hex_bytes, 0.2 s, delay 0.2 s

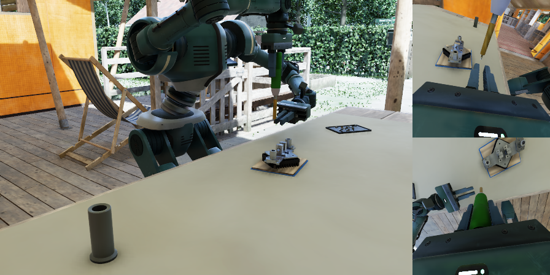R 222 119 1215, 0 100 0, -67 0 -74, 31. L 249 284 1249, -63 22 -74, -77 -5 64, 11. Base. Camera 379, 0 26 96, 100 1 0

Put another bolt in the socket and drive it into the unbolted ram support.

8DB99E81B800800800FFF74774D5FE8C96014EBE6F800800800
